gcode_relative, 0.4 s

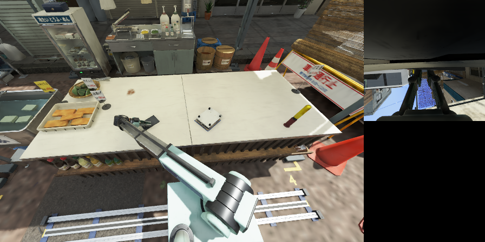R 659 383 22, 12 -88 -45, 99 13 0, 12. Base. Head -5 52. Camera 29 163 852, 61 -6 -79, -9 -100 0

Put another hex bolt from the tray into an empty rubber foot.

G91 G1 X0.2 Y-0.1 Z-0.9 A-0.1 B0.4 C0.0 S0.0
